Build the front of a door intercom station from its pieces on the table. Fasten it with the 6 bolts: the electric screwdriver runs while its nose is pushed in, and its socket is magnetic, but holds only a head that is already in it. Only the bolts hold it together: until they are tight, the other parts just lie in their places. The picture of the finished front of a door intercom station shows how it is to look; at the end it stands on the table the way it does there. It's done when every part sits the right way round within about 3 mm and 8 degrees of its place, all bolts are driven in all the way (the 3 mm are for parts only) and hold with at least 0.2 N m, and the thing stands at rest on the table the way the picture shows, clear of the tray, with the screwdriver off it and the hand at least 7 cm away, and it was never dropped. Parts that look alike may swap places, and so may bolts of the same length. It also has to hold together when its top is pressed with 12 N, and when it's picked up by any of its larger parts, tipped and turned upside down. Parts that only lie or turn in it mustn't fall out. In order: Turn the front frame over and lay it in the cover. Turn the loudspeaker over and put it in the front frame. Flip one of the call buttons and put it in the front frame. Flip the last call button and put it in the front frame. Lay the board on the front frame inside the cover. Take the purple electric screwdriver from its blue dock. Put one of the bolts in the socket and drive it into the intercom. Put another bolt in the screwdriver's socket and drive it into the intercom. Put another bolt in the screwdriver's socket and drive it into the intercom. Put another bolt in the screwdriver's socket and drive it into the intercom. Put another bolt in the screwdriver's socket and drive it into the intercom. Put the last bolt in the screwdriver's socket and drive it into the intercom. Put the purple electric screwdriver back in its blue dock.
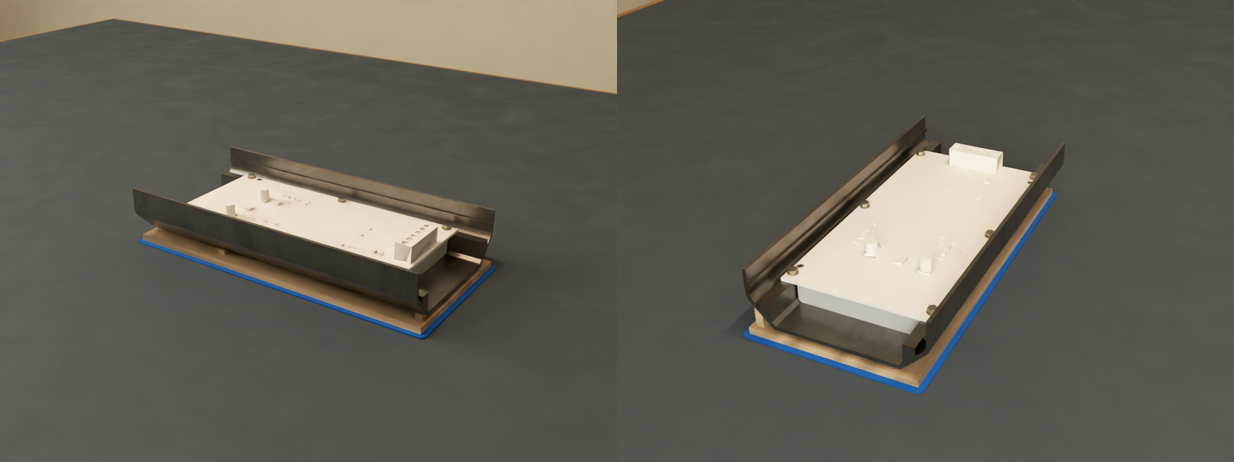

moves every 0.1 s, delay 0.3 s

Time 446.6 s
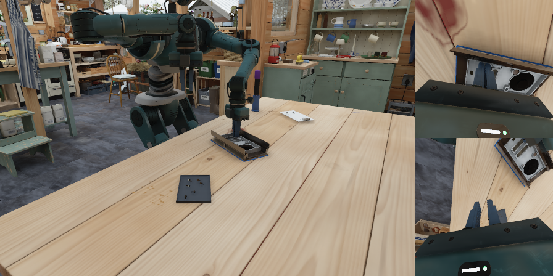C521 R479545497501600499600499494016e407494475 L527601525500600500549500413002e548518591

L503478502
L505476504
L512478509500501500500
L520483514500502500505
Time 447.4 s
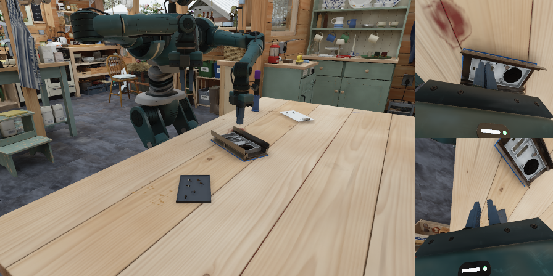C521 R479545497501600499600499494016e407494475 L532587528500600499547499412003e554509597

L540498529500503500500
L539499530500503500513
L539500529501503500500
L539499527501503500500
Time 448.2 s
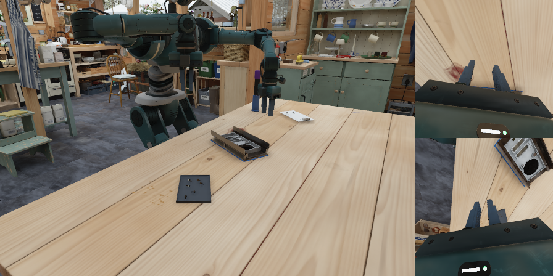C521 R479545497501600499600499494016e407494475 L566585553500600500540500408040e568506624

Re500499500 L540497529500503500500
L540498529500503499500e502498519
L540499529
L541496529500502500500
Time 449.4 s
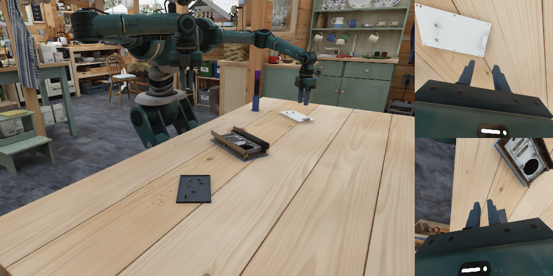C521 R479545497501600499600499494016e407494475 L617583590501600499527499404040e570507645

L501505501
hold
hold
hold
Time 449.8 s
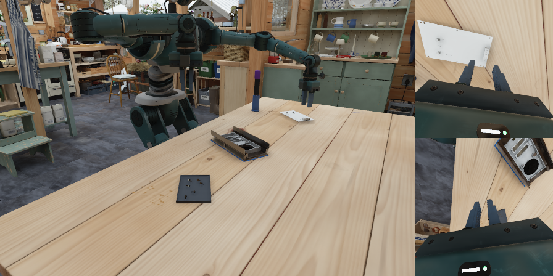C521 R479545497501600499600499494016e407494475 L622586594500600500526500403040e570510643

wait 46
L500500500500500500493
L500503500
L500508500500500500488
L502515499
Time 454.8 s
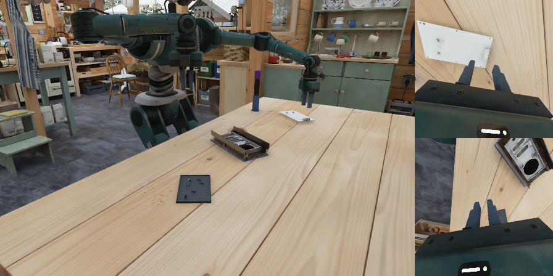C521 R479545497501600499600499494016e407494475 L622587594501600500526500403040e570510643

L503520498500499500500
L503522499500498500500
L503521499
L502518499
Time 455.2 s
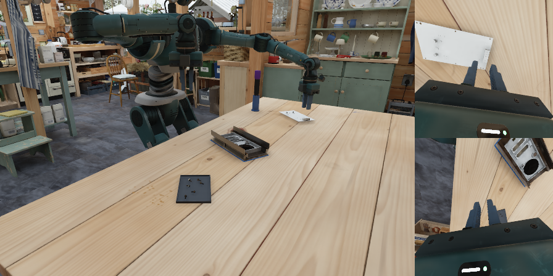C521 R479545497501600499600499494016e407494475 L623590594501600500526500403028e570512642

L500515499
L500512500
L500510500
L500507500
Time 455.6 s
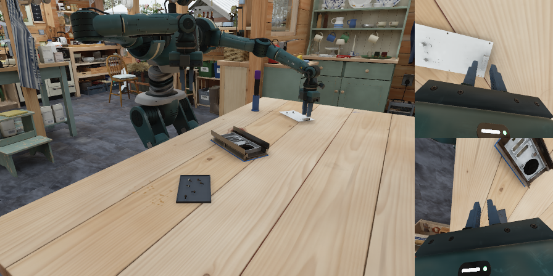C521 R479545497501600499600499494016e407494475 L624599593500600500528500404028e568518636

L500504500
L500502500
hold
hold
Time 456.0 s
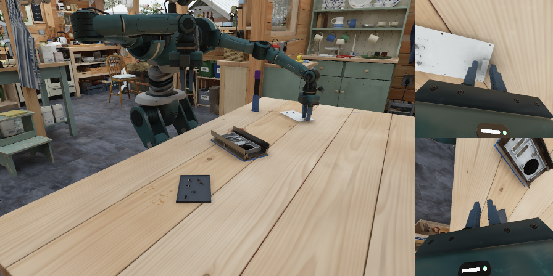C521 R479545497501600499600499494016e407494475 L624604593500600500528500404028e568521634

L499500500500500500472
hold
hold
hold
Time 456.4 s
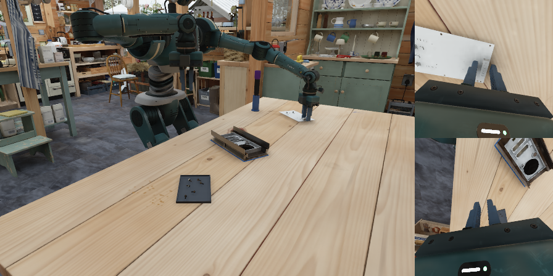C521 R479545497501600499600499494016e407494475 L624604593500600500528500404027e567521634

hold
hold
hold
hold
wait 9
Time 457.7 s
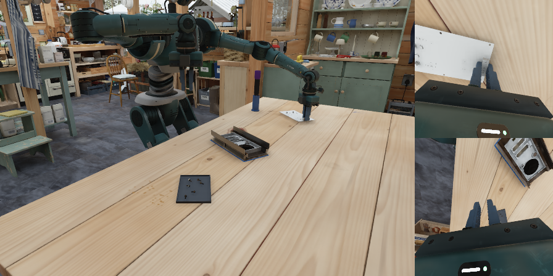C521 R479545497501600499600499494016e407494475 L624604593501600500528500404011e568521635

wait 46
L501498500
L501494500
L500488500
L499482500
L498477498501501500500
L496474495500504501500
L490477491500509501500
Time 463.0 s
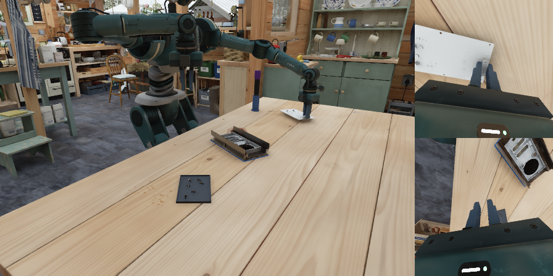C521 R479545497501600499600499494016e407494475 L624601593501600500528500404011e568519636

L481482486500515501500
L472488480500522502500
L467493475499527502500
L464496471499531502500e500493496
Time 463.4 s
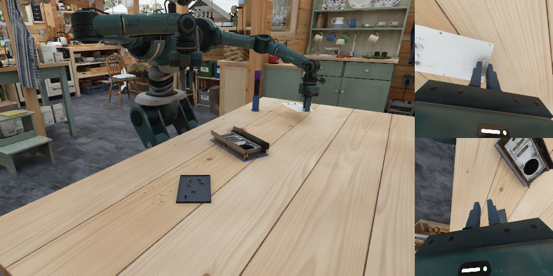C521 R479545497501600499600499494016e407494475 L620591590500600500518500402011e570513640

L463497471499532502500
L461498470499532502500
L461497469499533502500
L462498468499533502500
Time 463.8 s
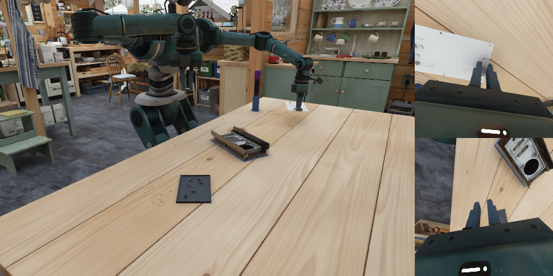C521 R479545497501600499600499494016e407494475 L606588579498600500476499403011e570509640

L463498468499532501500
L462498469499532501500
L461498470498532501500
L461498470498532501500
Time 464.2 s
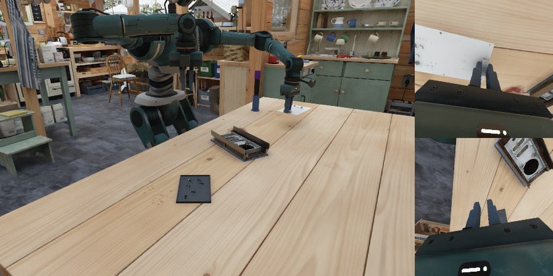C521 R479545497501600499600499494016e407494475 L589587565495600500432497427011e569509634

L462498470499532500500
L460498470499532500500e490497471
L460498471498532500500
L460498470498533500500
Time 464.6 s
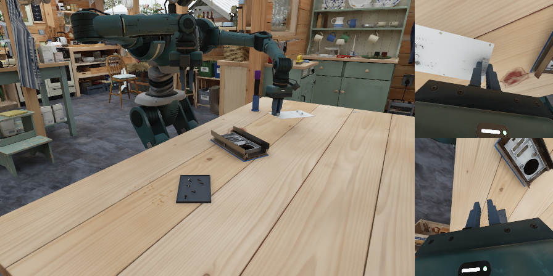C521 R480545497501600499600499494016e408494475 L572586551494600500405495469011e567509624

L462499470499532499500
L462498469499532499500
L462498469498532499500
L462498469498532499500
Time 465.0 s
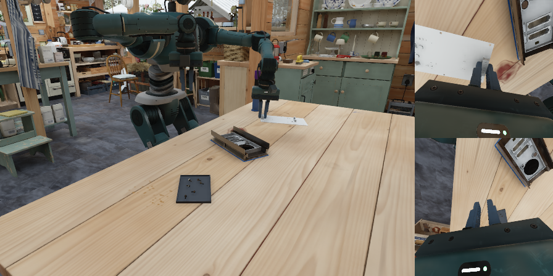C521 R479545498501600499600499494016e407493475 L554585538495600501402495518011e563509611

L462498469498533499500
L466500473499529499500
L472504478499524499500
L479509483498519499500
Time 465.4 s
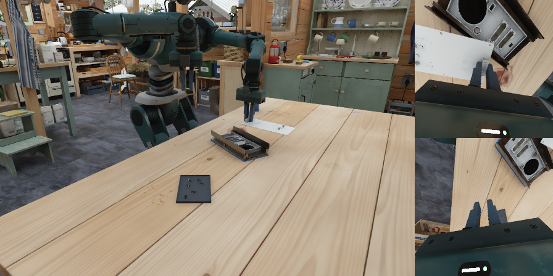C521 R480545497501600499600499494016e407493475 L538584524497600501422497563011e554510597

L486513489498512499500
L492515494499507500500
L498515498
L500513500
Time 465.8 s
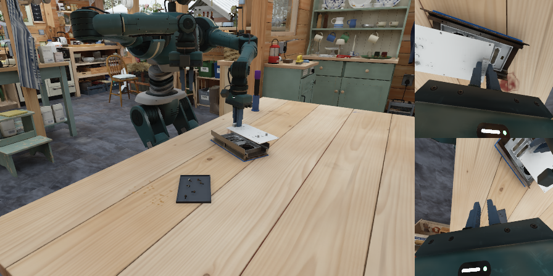C521 R479545497501600499600499494016e407493475 L526587515499600500448500585011e544512586

L500508500
L500504500
hold
hold
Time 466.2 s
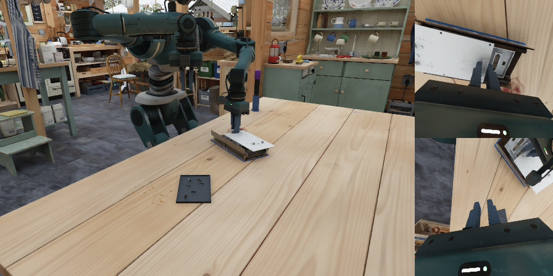C521 R480545497501600499600499494016e407493475 L525593514499600500451500587011e541516585

hold
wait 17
L499500503
L497501506
L495501511
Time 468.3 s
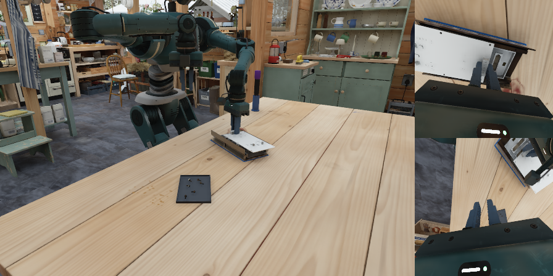C521 R479545497501600499600499494016e407493475 L525593514499600500451500587011e541516585

L493501515
L491501519
L489502521
L490503520
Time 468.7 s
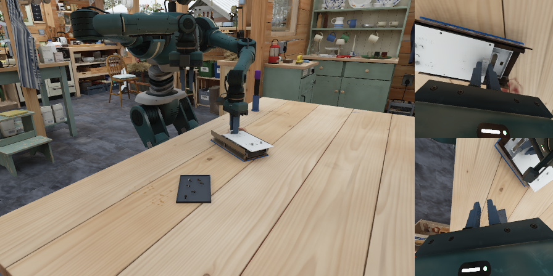C521 R479545497501600499600499494016e407493475 L524594517499600499451500587011e543516586

L492504516
L494505510
L496506506
L498504502
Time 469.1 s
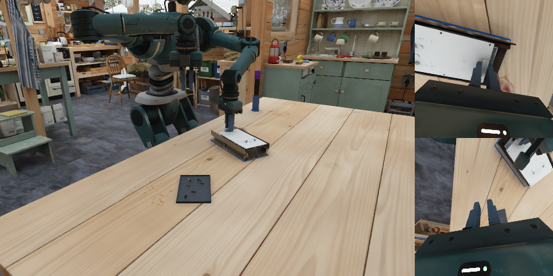C521 R479545497501600499600499494016e407493475 L519595525499600499451500587011e548515591

L500502500
L500501500
hold
hold
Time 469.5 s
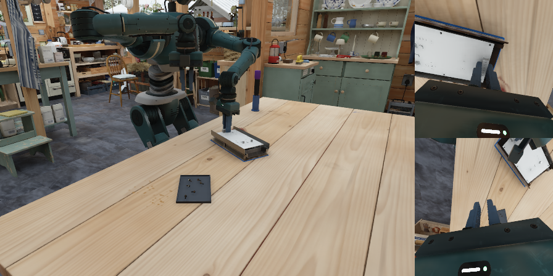C521 R479545497501600499600499494016e407493475 L518597528499600500451500587011e549516592

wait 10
L500501500
L500502499
L500502499
L500502500
L500503500
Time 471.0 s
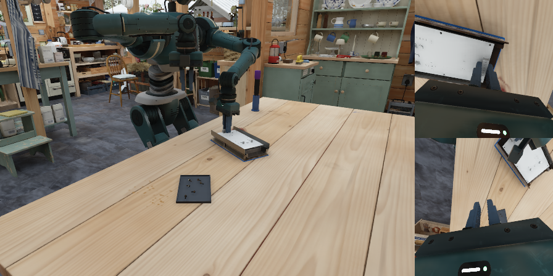C521 R479545497501600499600499494016e407493475 L518597528499600500451500587011e549516592

L500503500
L500502500
L500502500
hold
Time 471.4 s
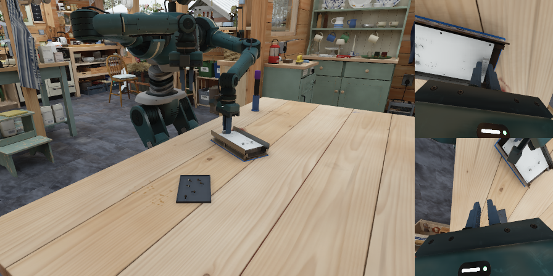C521 R479545497501600499600499494016e407493475 L518598528499600500451500587011e548517592

hold
hold
hold
hold
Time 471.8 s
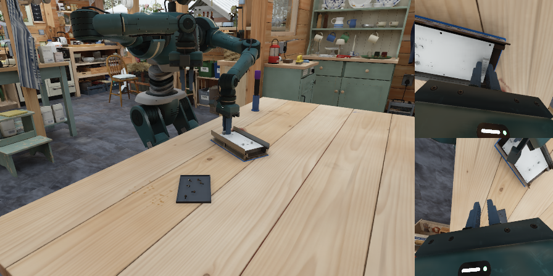C521 R479545497501600499600499494016e407493475 L518599528499600499451500587011e548517592

L500500500500500501514
hold
hold
hold
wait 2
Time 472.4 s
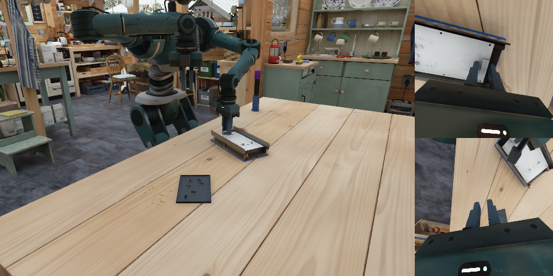C521 R479545497501600499600499494016e407493475 L518599528499600499451500587025e548517592

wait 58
L500497500
L500493500
L500486499
L500480500
L503475505501501499500
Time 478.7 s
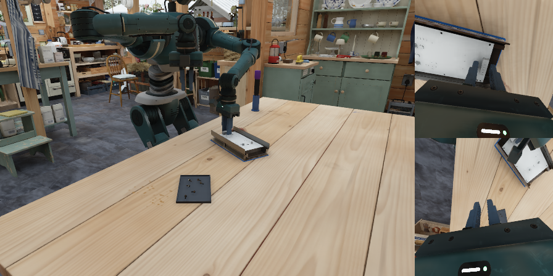C521 R479545497501600499600499494016e407493475 L518598528498600499451500587025e548517592

L506473511502503499500
L510473519502505498500
L512475528503506498500
L515478536505508497500
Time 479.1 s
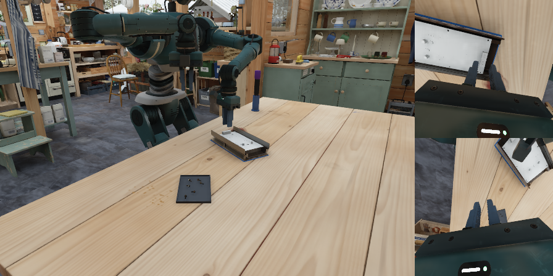C521 R479545497501600499600499494016e407493475 L518589530499600500452500588025e550512593

L518480541506509497512
L520480544506510497500
L521479546505510497522
L520480546505510498500e515479537
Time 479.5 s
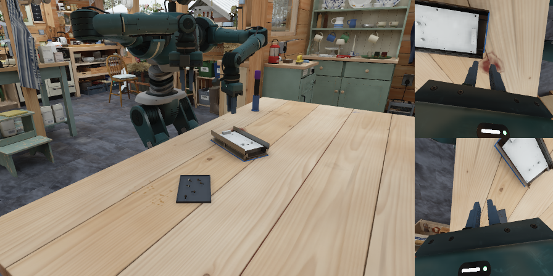C521 R479545497501600499600499494016e407493475 L524578543504600505462497592025e557504601

L519481545505510499516
L518481545504510501500
L519481545504510501500
L519482546504511501500
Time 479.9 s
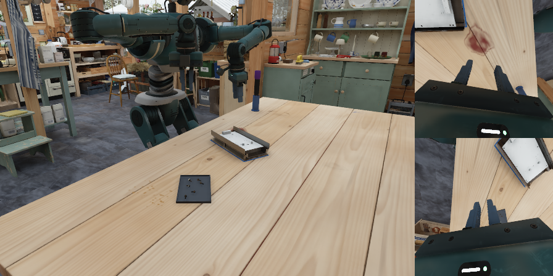C521 R479545497501600499600499494016e407494475 L533569563508599511476492597054e565495616

L519483546503511502500
L518482545502511502500e499491555
L518481545502511503500
L519481544501512503500
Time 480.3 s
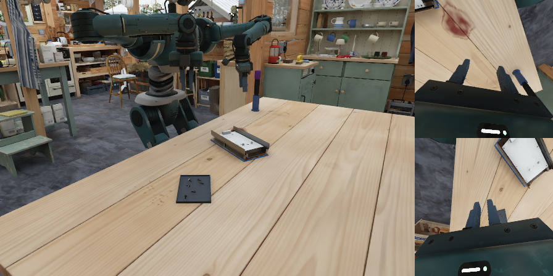C521 R480545497501600499600499494016e407494475 L541561582509599514492487599062e569490637

L519481543500512503500
L519482542500512504500
L520482542500512504500
L520481541498513503500
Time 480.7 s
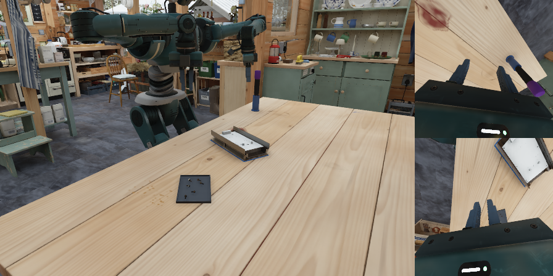C521 R479545497501600500600499494016e407494475 L549553602508599513510486599062e567488663

L519480542497514503500
L519480542497514503500
L520480541497514503500
L519485538497514503500
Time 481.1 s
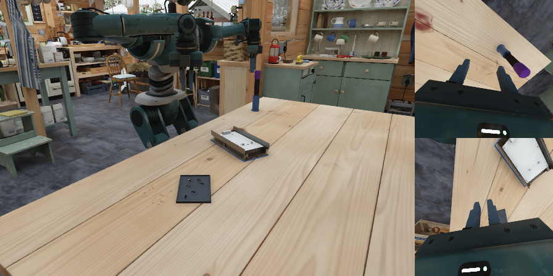C521 R479545497501600500600499494016e407494475 L557544620505600509529490595062e556492688

L516491534497512502500
L512497527497509502500
L509502519498506501500
L505505510500504501500
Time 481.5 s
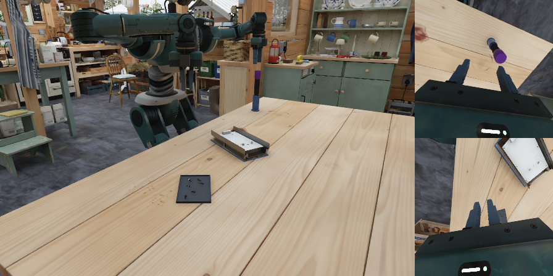C521 R479545497501600500600499494016e407494475 L565537637502600502549497587062e542499704

L503505504
L501503501
hold
hold
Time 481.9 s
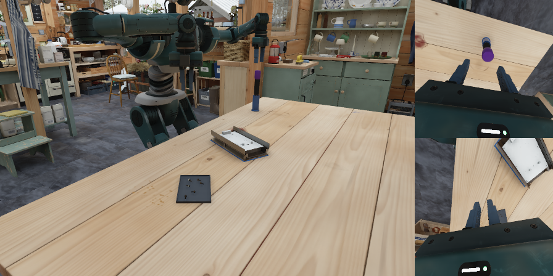C521 R479545497501600499600499494016e407494475 L568538644500600500556500583062e535503709

hold
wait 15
L500503500500500500495
L500506501
L499512503500500500495
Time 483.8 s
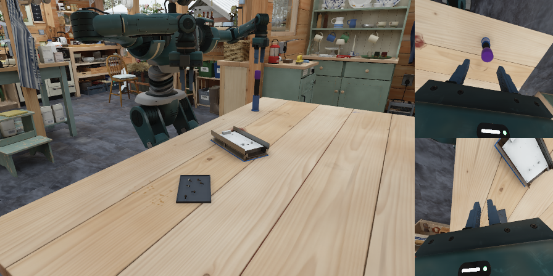C521 R479545497501600499600499494016e407494475 L568538644500600500556500583062e535503709

L498519505
L498525505e490509506
L499527505
L499526503
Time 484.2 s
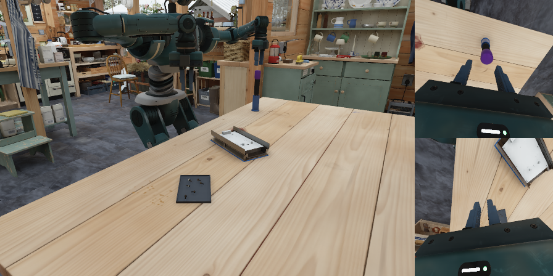C521 R479545497501600499600499494016e407494475 L568542645500600500556500583051e534504710

L499525502
L500523501
L500520500
L500516500
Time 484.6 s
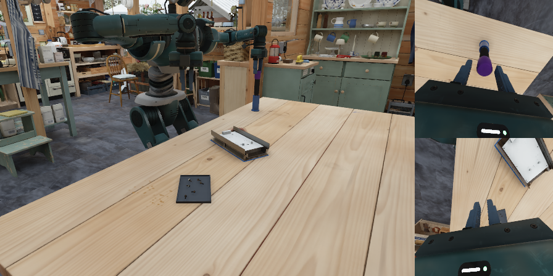C521 R479545497501600499600499494016e407494475 L567554647500600500556500583051e530507712

L500511500
L501506500
hold
hold
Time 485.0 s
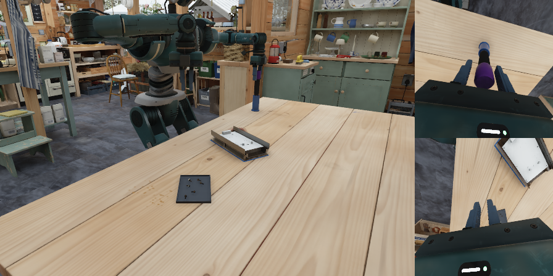C521 R479545497501600499600499494016e407494475 L567562647500600500556500583051e530507712

L500499500500500500460
L500499500500500500460
L500500500500500500460
hold
hold
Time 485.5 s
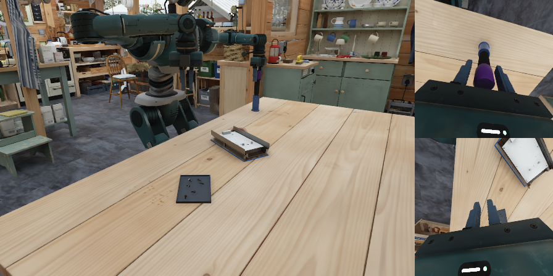C521 R479545497501600499600499494016e407494475 L567563647500600500556500583051e530507712

hold
L500500500500500500460
L500500500500500500462
hold
hold
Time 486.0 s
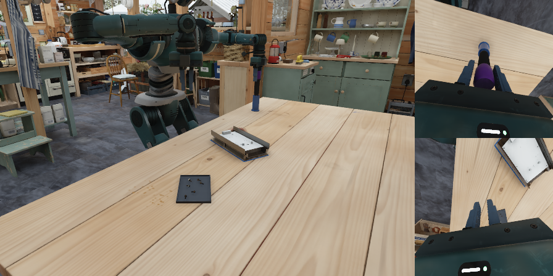C521 R479545497501600499600499494016e407494475 L567563647500600500556500583037e530507712

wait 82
L500497499
L500493499
L500483499
L500474500
L500468500
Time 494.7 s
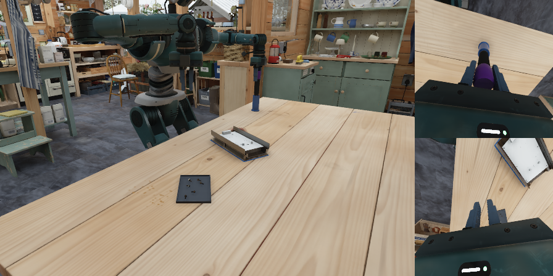C521 R480545497501600499600499494016e407494475 L567563647500600501556500583034e530507712

L500465500
L500465500
L500466500
L500468500
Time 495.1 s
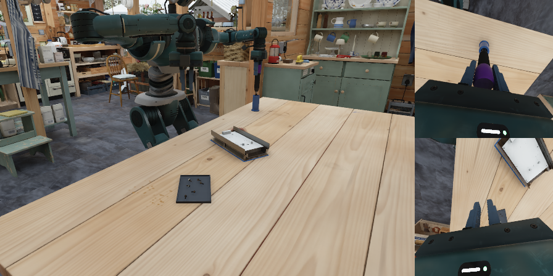C521 R479545497501600499600499494016e407494475 L567553647500600500556500583034e530506712

L500471500
L501477501
L501484500
L500492500
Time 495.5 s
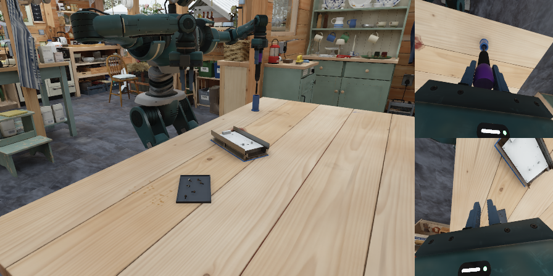C521 R480545497501600499600499494016e407494475 L567538647500600500556500583034e533505710

hold
L500499500
L500499500
hold
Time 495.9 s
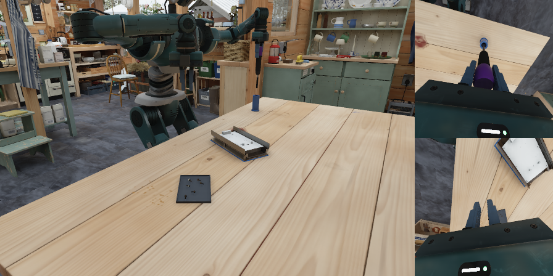C521 R480545497501600499600499494016e407494475 L567531647500600500556500583034e535503709

hold
B500499500
B500494500
B500488500
B500481500
B500475500
B500471499
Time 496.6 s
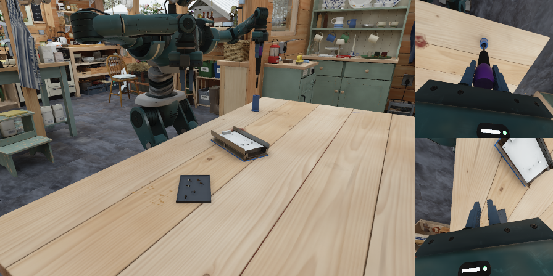C521 R479545497501600499600499494016e407494474 L567531647500600500556500583034e534503708

B500468499
B499466500
B499467500
B500468499
